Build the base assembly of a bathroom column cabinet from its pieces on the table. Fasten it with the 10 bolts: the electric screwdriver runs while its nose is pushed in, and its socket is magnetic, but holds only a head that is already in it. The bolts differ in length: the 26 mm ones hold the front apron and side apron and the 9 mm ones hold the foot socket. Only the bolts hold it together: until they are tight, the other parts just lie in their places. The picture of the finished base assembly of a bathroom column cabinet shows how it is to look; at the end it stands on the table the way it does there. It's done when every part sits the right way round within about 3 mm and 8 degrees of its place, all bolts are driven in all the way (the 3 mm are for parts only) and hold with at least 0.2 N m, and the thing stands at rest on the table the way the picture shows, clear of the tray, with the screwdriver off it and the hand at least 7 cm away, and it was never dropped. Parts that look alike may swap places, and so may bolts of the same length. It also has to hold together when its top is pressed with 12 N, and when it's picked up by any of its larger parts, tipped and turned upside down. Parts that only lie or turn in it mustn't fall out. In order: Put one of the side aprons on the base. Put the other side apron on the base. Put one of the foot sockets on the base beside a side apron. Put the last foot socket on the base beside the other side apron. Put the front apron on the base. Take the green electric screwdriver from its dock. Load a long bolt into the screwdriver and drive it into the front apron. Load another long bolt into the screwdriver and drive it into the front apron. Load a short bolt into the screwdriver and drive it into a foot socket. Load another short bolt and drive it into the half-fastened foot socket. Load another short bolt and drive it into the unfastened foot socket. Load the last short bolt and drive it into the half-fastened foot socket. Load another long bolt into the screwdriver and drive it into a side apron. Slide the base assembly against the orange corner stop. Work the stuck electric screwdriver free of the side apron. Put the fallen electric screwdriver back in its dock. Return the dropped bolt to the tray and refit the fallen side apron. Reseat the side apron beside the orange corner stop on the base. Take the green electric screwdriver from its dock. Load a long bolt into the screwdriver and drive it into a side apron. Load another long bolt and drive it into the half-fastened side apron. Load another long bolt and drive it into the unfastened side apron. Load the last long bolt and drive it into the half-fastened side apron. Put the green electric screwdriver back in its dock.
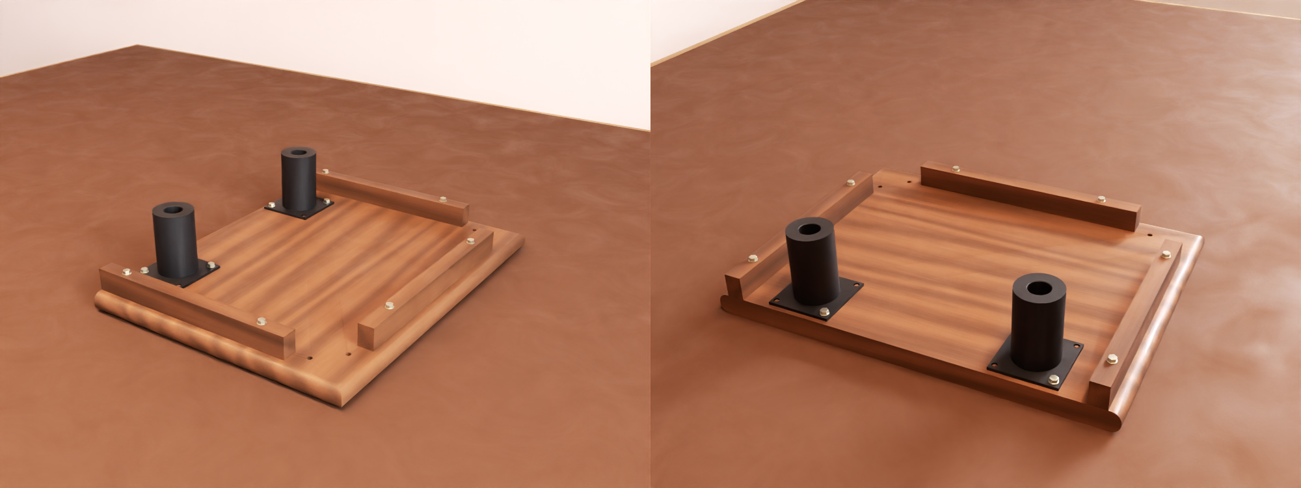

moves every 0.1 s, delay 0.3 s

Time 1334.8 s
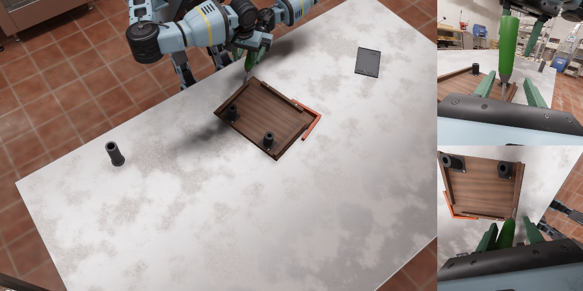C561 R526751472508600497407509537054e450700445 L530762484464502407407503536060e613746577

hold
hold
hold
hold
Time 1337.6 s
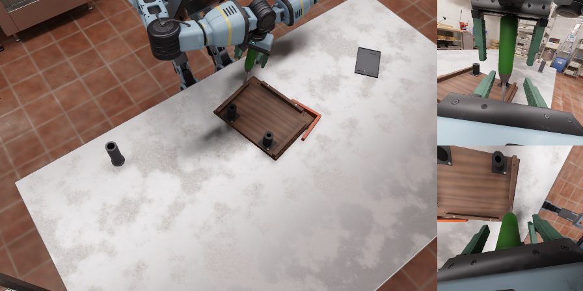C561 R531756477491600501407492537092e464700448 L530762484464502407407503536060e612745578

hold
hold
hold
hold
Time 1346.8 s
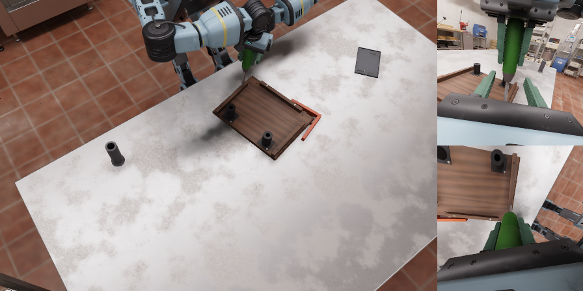C561 R528756477494600501407494536033e460701447 L530762484464502407407503536060e612745578

hold
hold
hold
hold
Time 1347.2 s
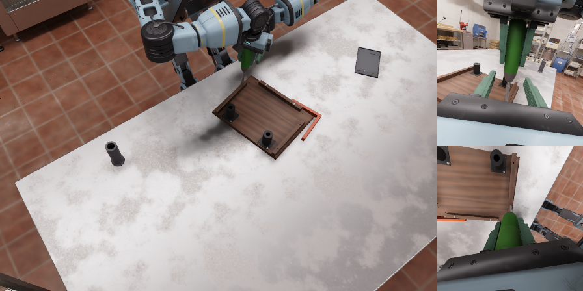C561 R528756477495600502407495536033e459701447 L530762484464502407407503536060e612745578

hold
hold
hold
hold
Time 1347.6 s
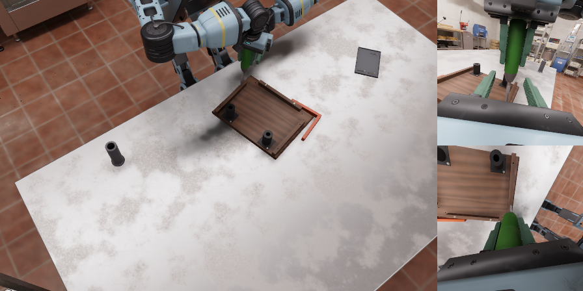C561 R527757477495600501407495536033e459701447 L530762484464502407407503536060e612745578

hold
hold
hold
hold
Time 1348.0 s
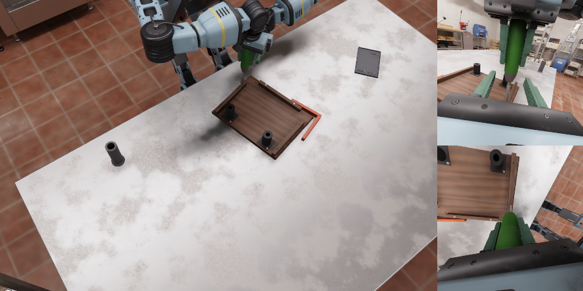C561 R527757477495600501407495536033e459701447 L530762484464502407407503536060e612745578

hold
hold
hold
hold
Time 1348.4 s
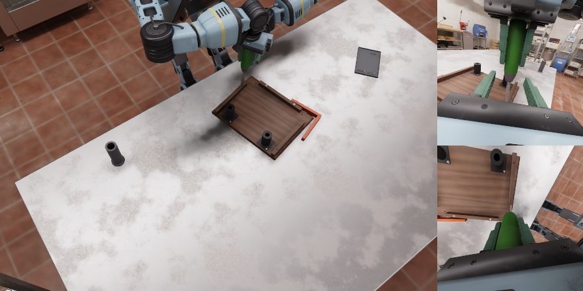C561 R528757477495600501407495536033e459701447 L530762484464502407407503536060e612745578

hold
hold
hold
R501500499
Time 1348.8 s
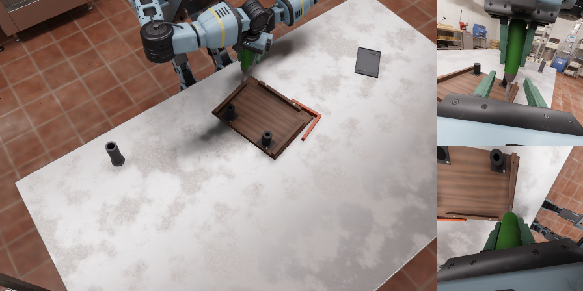C561 R527757477495600501407495536033e459701447 L530762484464502407407503536060e612745578

hold
hold
hold
hold
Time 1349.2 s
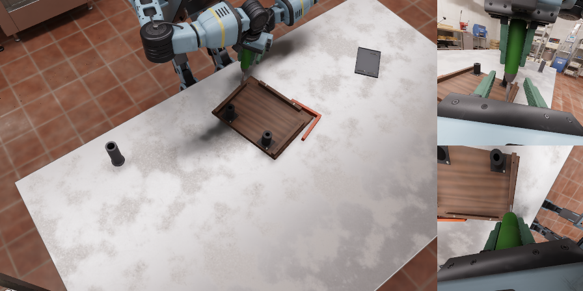C561 R527756477495600502407495536033e459701447 L530762484464502407407503536060e612745578

hold
hold
hold
hold
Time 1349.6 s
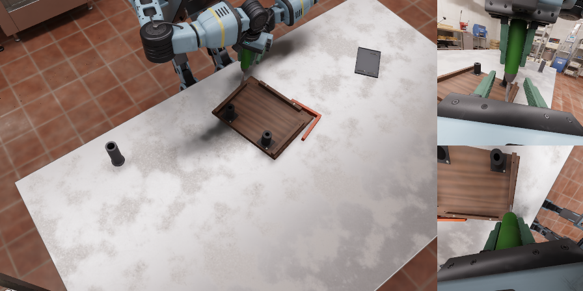C561 R527756477495600502407495536033e459701447 L530762484464502407407503536060e612745578

hold
hold
hold
hold
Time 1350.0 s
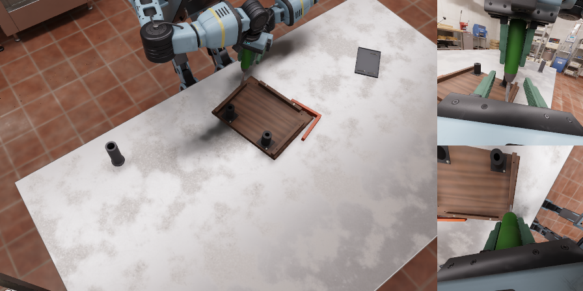C561 R527757477495600502407495536033e459701447 L530762484464502407407503536060e612745578

hold
hold
R502501499
R501500498
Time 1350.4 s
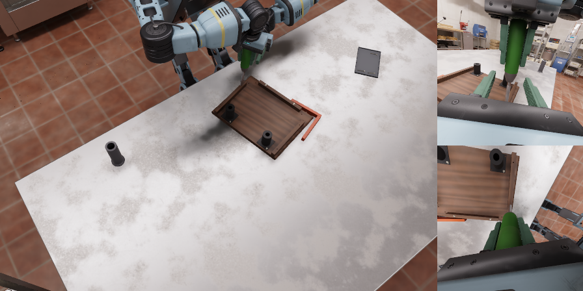C561 R527757477495600502407495536033e459701446 L530762484464502407407503536060e612745578

hold
hold
R501500499
hold
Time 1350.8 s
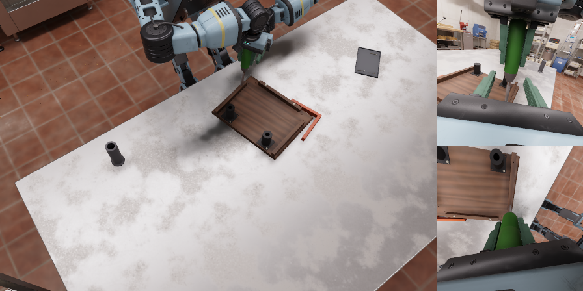C561 R527756477495600502407495536033e459701446 L530762484464502407407503536060e612745578

hold
hold
hold
hold
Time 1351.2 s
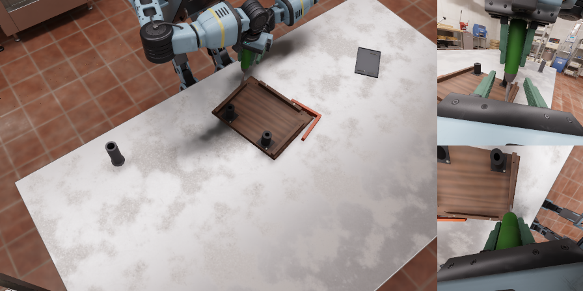C561 R527757477495600502407495536033e459701447 L530762484464502407407503536060e612745578

hold
hold
hold
hold
